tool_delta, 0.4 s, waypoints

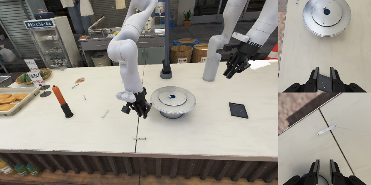R -21 451 465, 15 99 1, -83 12 55, 22. L 408 323 578, -34 94 2, 7 1 100, 23. Camera 574, -4 58 82, 100 8 0

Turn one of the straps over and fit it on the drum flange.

R519484522495506555500 L499500500500500500500
